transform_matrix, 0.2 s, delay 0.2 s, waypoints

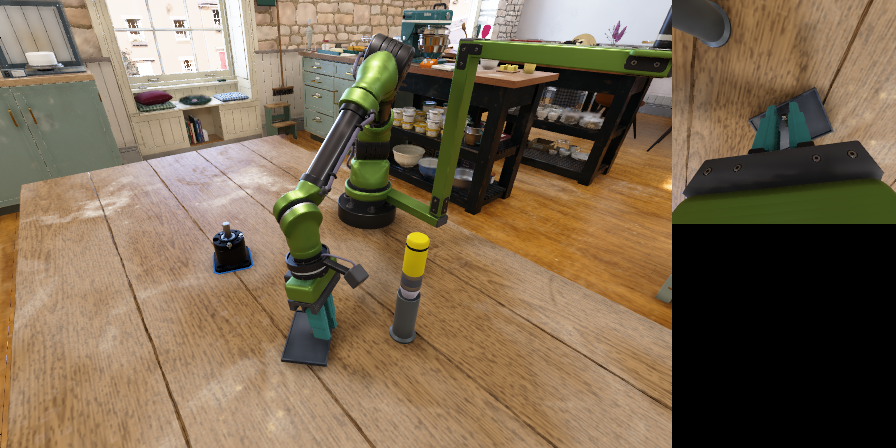R 365 293 35, -9 18 -98, 87 49 1, 17. Camera 601 621 494, -53 -67 -52, -79 61 1
matrix: -0.477 0.874 -0.088 0.365 0.856 0.485 0.176 0.293 0.197 0.008 -0.980 0.035; gripper: 0.017

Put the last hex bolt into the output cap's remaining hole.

matrix: -0.480 0.873 -0.087 0.364 0.855 0.488 0.179 0.293 0.198 0.011 -0.980 0.032
